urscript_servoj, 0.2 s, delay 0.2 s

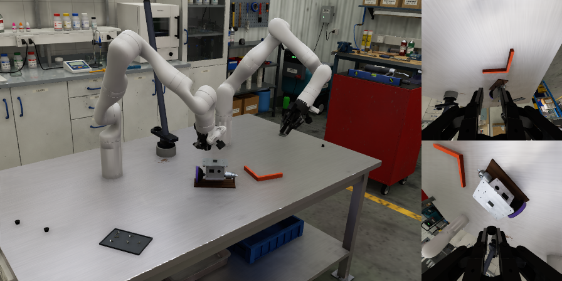R joints -10 42 -40 90 -12 69 -16, 408 -70 201, -43 46 -78, -5 -87 -48, 14. L joints -41 37 -24 92 -17 75 134, 460 361 198, -14 -57 -81, 95 -30 5, 31. Camera 1560 -1043 804, -71 61 -36, 64 77 4
servoj([-0.1703, 0.7322, -0.6926, 1.5772, -0.2097, 1.2042, -0.2707]) # right
rq_move(213) # right
servoj([-0.7076, 0.6395, -0.4204, 1.6033, -0.2886, 1.3034, 2.3398]) # left
rq_move(163) # left

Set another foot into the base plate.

servoj([0.0702, 0.7539, -0.5492, 1.4609, -0.0746, 1.3435, -0.5509]) # right
rq_move(255) # right
servoj([-0.7499, 0.6355, -0.2985, 1.5694, -0.1771, 1.2737, 2.3519]) # left
